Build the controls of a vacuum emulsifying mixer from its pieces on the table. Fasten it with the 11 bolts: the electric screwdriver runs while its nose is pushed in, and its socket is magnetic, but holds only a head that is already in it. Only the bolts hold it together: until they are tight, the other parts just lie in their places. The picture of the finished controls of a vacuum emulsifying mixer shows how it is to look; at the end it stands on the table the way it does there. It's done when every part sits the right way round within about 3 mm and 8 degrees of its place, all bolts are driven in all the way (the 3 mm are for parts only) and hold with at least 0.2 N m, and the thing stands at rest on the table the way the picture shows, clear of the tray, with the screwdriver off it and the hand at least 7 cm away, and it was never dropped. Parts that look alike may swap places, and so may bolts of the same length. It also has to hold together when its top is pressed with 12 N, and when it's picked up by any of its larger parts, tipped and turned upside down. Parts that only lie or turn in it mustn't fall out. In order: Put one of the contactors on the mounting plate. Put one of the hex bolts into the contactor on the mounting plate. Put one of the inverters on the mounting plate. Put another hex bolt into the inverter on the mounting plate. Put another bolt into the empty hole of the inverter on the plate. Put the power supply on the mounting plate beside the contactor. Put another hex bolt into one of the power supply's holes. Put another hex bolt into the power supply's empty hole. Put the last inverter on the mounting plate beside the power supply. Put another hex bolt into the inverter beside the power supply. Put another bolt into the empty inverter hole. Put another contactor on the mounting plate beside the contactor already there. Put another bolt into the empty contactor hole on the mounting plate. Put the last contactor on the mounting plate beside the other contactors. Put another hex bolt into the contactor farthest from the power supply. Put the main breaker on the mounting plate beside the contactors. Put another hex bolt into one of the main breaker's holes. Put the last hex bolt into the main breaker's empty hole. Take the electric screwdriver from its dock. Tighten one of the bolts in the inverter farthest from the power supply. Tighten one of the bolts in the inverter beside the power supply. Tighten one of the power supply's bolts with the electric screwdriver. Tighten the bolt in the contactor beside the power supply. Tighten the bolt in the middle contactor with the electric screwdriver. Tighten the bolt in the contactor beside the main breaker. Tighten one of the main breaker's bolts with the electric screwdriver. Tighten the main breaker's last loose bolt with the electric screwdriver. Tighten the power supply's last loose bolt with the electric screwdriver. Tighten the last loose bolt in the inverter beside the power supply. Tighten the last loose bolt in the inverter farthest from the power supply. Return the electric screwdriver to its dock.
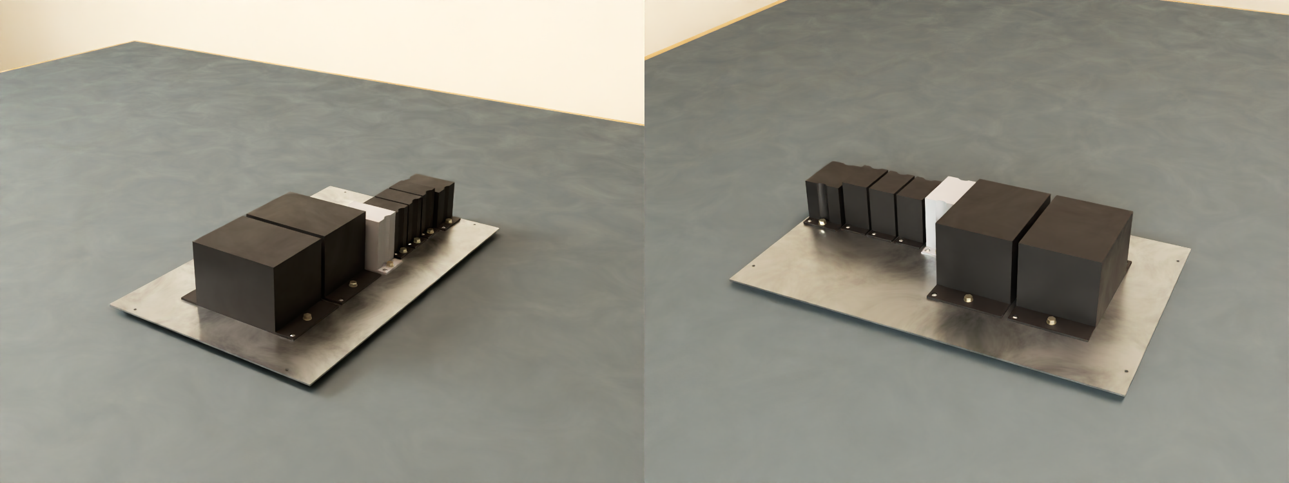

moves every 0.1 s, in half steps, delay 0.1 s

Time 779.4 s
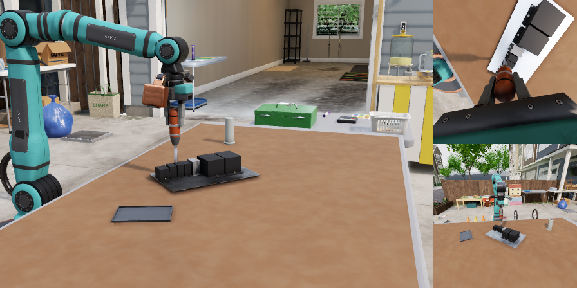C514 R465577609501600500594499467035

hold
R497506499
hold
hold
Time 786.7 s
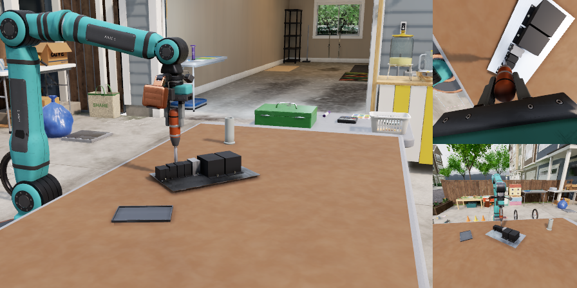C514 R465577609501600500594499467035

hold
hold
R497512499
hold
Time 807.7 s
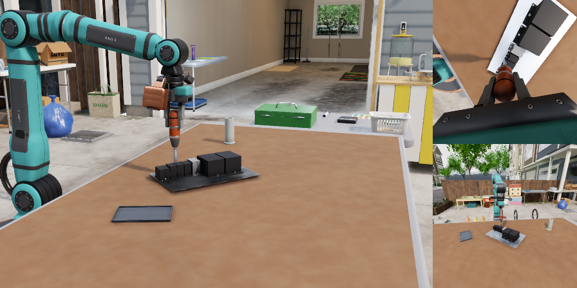C514 R465578609500600500594500467035

hold
hold
hold
hold
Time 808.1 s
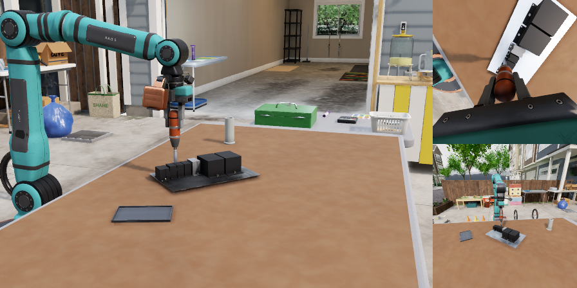C514 R465578609500600500594500467035

hold
hold
hold
hold
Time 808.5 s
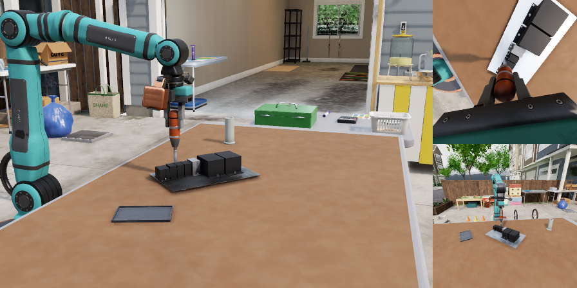C514 R465578609500600500594500467035

hold
hold
hold
hold
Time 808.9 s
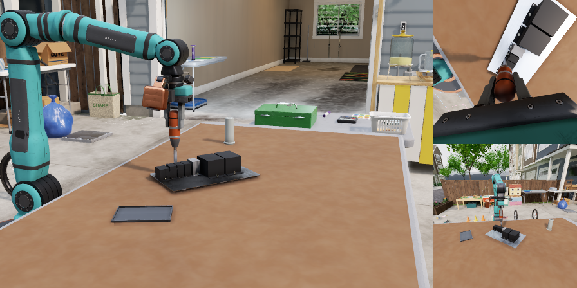C514 R465578609500600500594500467035

hold
hold
R498502501
R498492501
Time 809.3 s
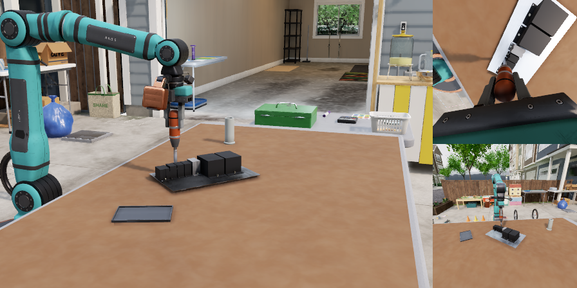C514 R465578609500600500594500467035

R496478502
R484472503
R470468507
R460476502
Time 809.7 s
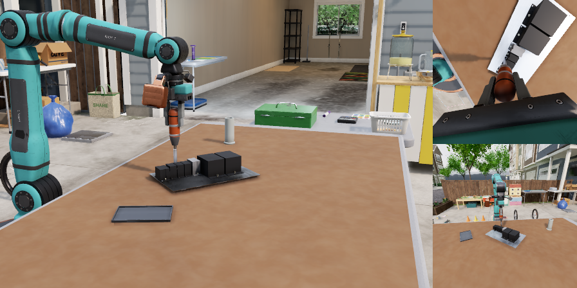C514 R464575609500600500594500467035

R461488495
R473494494
R485496496
hold
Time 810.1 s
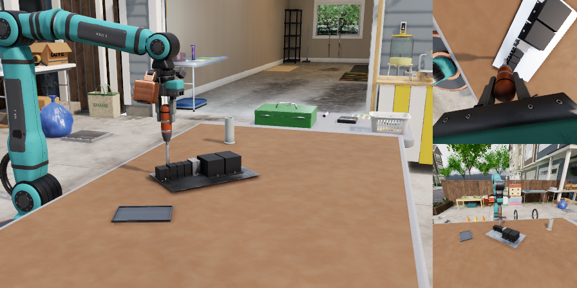C514 R458573609501600500594499467035

hold
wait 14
R501498497
R504500489
R507504486
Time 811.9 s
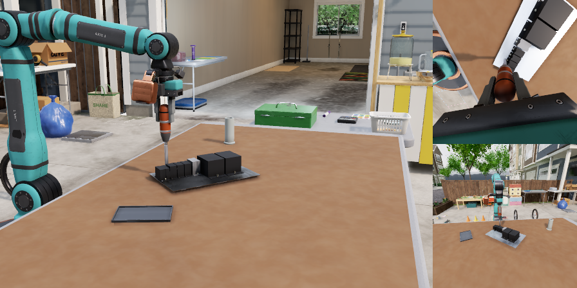C514 R458574608501600500594499467035

R507506486
R503508492
R498506496
R497504499
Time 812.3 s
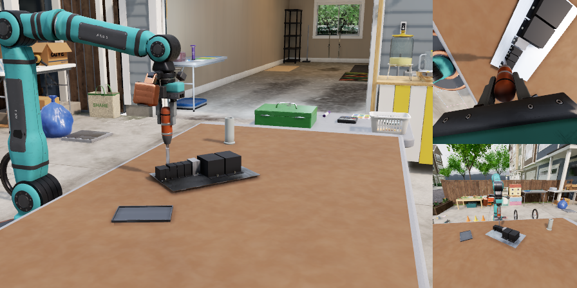C514 R459575606500600500594500467035

R498500501
R500500500
hold
R500498500
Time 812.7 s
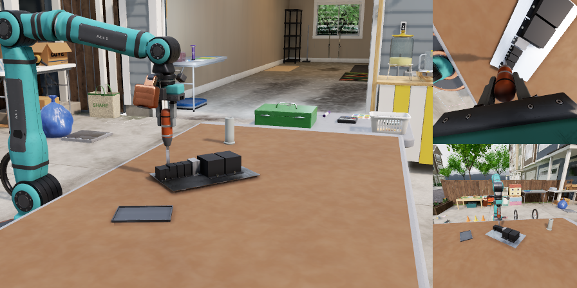C514 R459576606501600500594499467035

hold
R501500502
hold
R498502501
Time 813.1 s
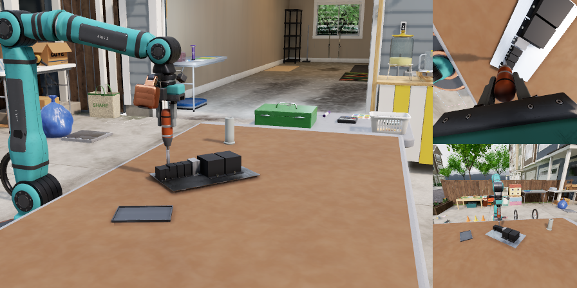C514 R460576606500600500594500467035

hold
R497502499500500500500
hold
R498502501
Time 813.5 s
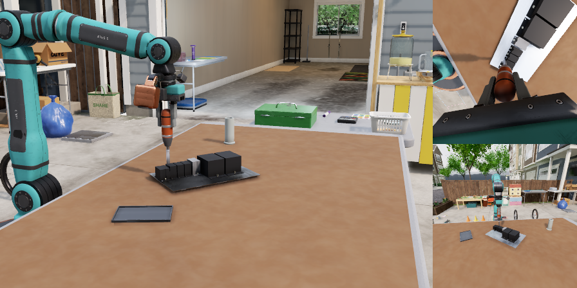C514 R460577606500600500594500467035

hold
R496504502
hold
hold
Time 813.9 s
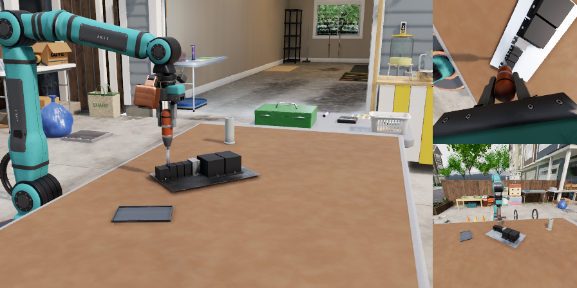C514 R459577606501600500594499467035

R498504501
R498506501
hold
R498506501
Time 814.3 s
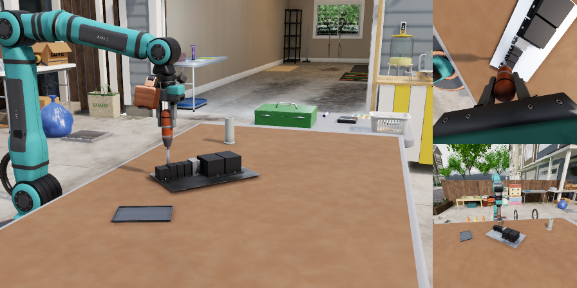C514 R460577606500600500594500467035

hold
hold
hold
hold
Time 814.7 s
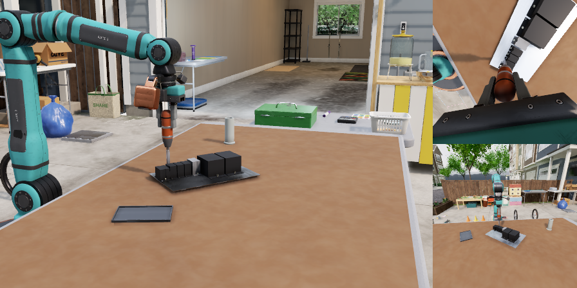C514 R460577606500600500594500467035

R498506501
hold
hold
hold
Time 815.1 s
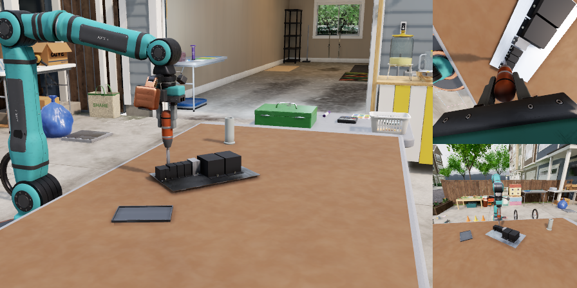C514 R460578606500600500594500467035

hold
hold
R496504502
R496506500
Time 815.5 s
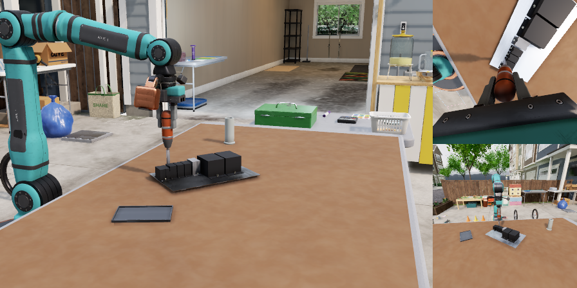C514 R460578606500600500594500467035

hold
hold
R498504501
hold
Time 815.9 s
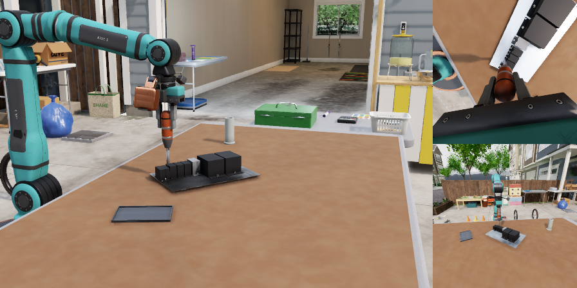C514 R459578606501600500594500467035

hold
R497506499
hold
hold
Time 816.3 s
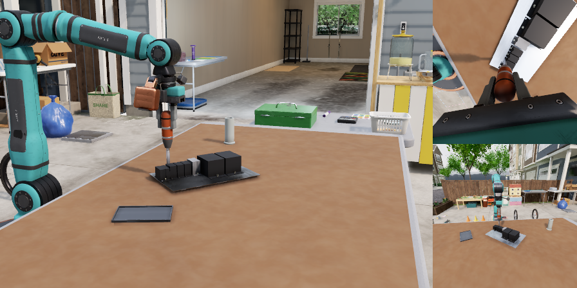C514 R460578606500600500594500467035

R498504501
hold
hold
hold
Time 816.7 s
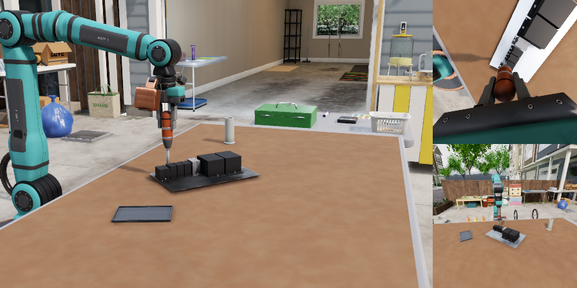C514 R460578606500600500594500467035

hold
hold
hold
hold
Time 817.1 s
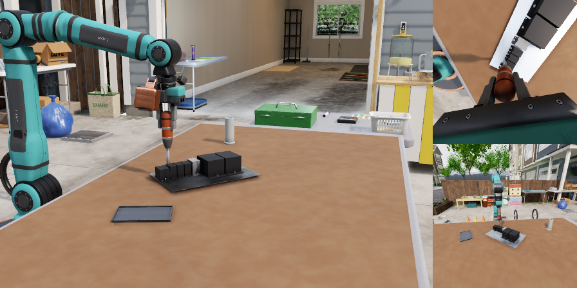C514 R460578606500600500594500467035

hold
hold
hold
hold
hold
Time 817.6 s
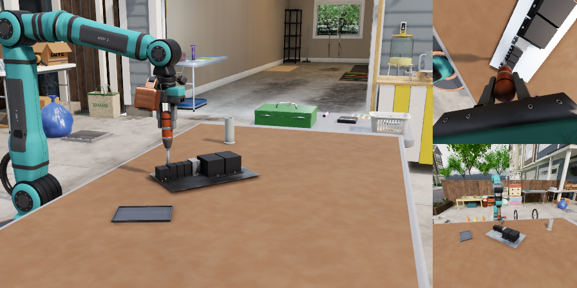C514 R460578606500600500594500467035

hold
hold
hold
hold
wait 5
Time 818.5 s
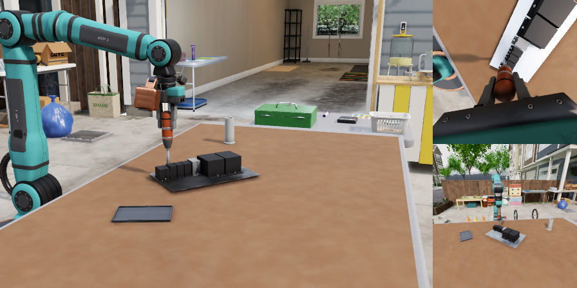C514 R460578606500600500594500467035

hold
hold
hold
hold
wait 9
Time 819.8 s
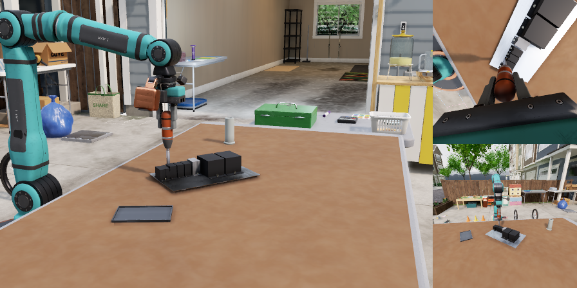C514 R460578606500600500594500467035

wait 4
R498502501
R498492501
R496482502
R490474507
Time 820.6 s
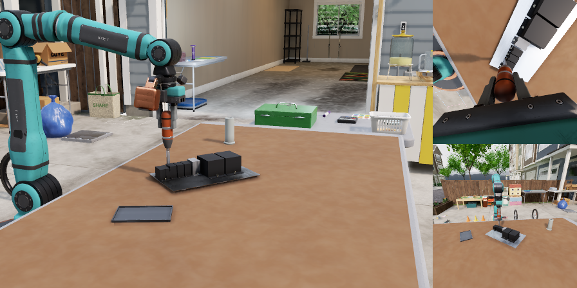C514 R460577606500600500594500467035

R480468509
R467472505
R461484500
R461494495
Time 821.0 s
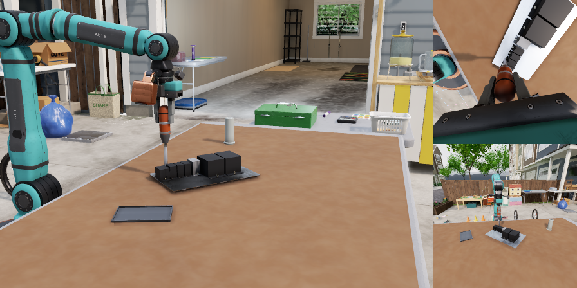C514 R456573607500600500594500467035

R467496495
hold
hold
hold
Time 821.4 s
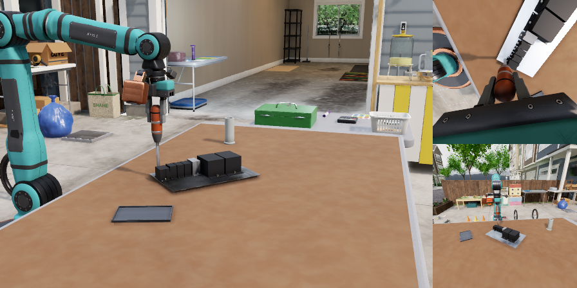C514 R451573606500600500594500467035

R498496501
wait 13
R500498496
R503500488
R506502484
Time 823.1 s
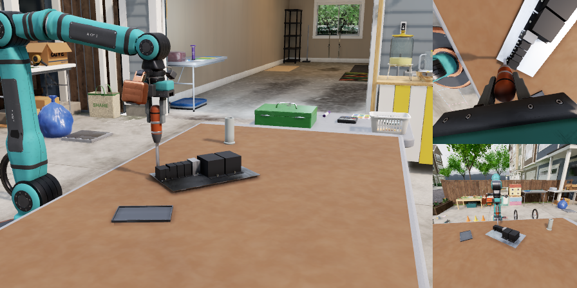C514 R452574604500600500594500467035

R505506487
R501506493
R499506498
R498504501
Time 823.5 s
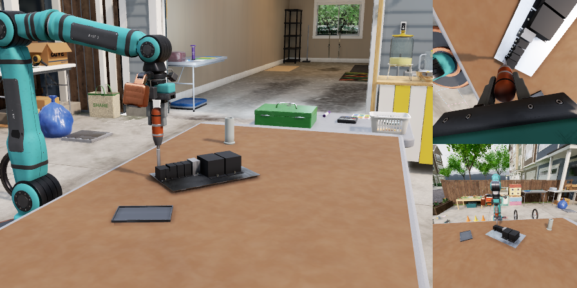C514 R452575603500600500594500467035

hold
R500500500
hold
R501500502
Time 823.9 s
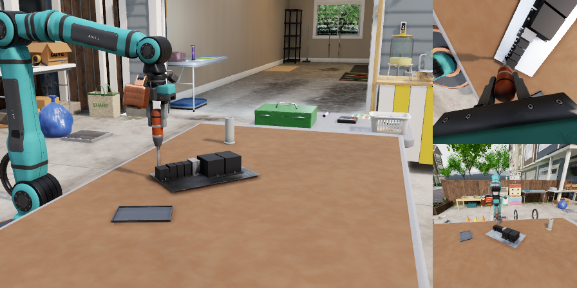C514 R452576603500600500594500467035

R501502502
R500504500
R500504500
R500504500
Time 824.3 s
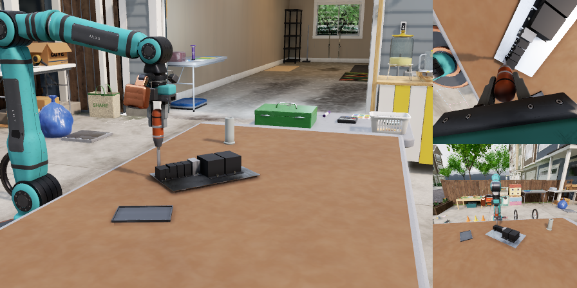C514 R453576603499600500594501467035

hold
hold
R498504501
hold
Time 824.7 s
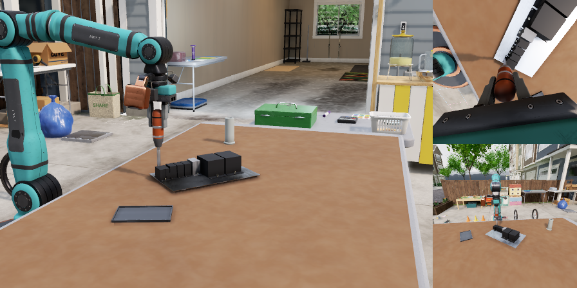C514 R453577603499600500594501467035

hold
hold
R500504500
R500506500
hold
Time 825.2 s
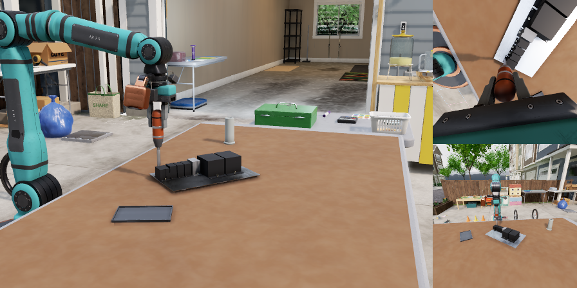C514 R453577603499600500594501467035

R498506501
R498506501
hold
hold
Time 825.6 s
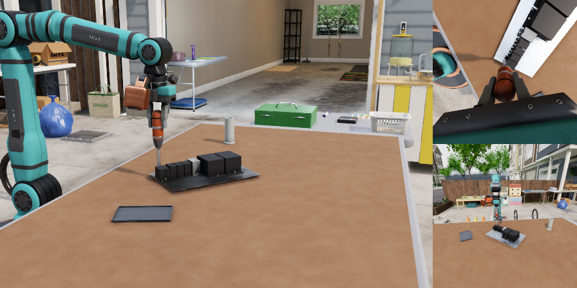C514 R453577603499600500594501467035

R500506500
hold
R500508500
hold
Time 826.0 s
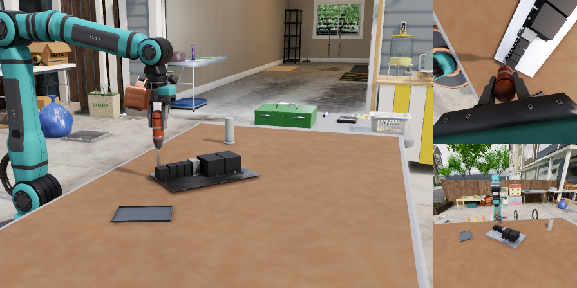C514 R453577603499600500594501467035

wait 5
R498510501
hold
hold
hold
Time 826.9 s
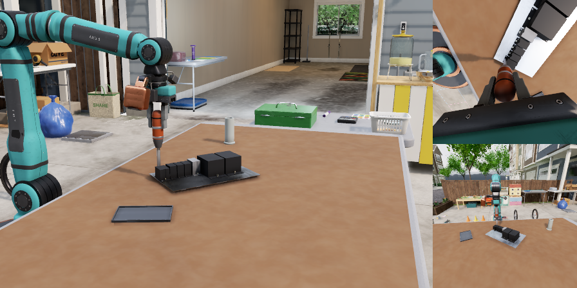C514 R453577603499600500594501467035

hold
hold
hold
hold
R500512500
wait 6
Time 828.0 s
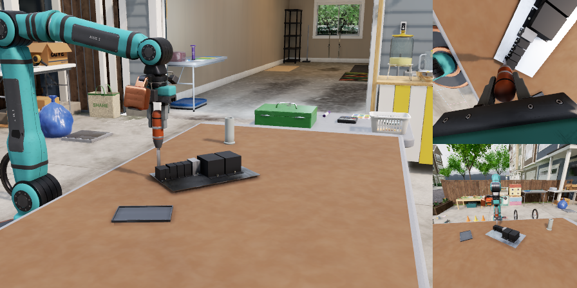C514 R453577603499600500594501467035

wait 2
R498510501
R500506500
R500502500
R502500499
R502496499
